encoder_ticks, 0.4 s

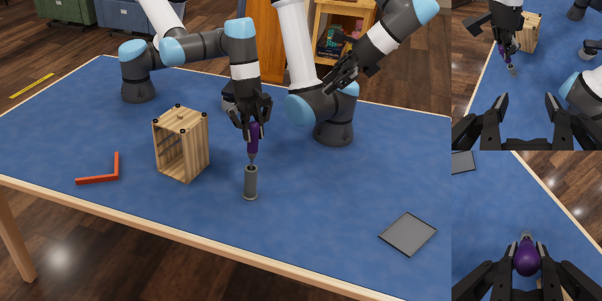R joints 47 31 74 125 90 -2, 485 239 236, 23 26 -94, 75 -66 1, 31. L joints -51 -27 109 54 62 41, 368 408 361, 11 -62 -78, -99 -17 0, 61. Camera 1363 506 845, -75 -30 -59, -37 93 0
2586,2396,2895,3473,3070,2029,31,1463,1739,3292,2665,2754,2517,61

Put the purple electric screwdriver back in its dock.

2585,2414,2933,3530,3070,2029,22,1463,1739,3292,2665,2754,2517,61
